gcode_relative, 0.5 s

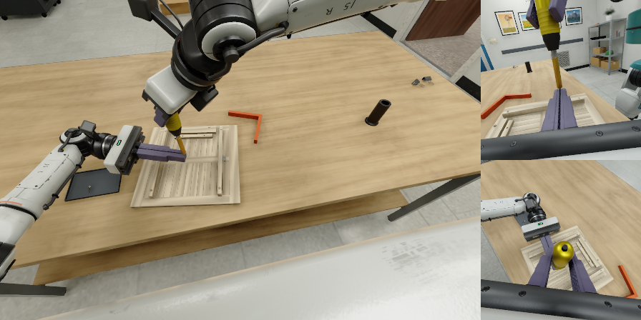R 483 67 254, 43 44 -79, 71 -70 -1, 32. L 482 75 110, -25 -96 -15, -97 26 0, 1. Base. Head -12 55. Camera 141 -15 540, 56 -12 -82, -21 -98 0

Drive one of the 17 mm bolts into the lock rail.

T1 G91 G1 X1.1 Y-0.5 Z-0.2 A0.2 B-0.4 C-13.6 S0.0
T2 G91 G1 X0.0 Y0.0 Z0.0 A0.0 B0.0 C0.0 S0.0
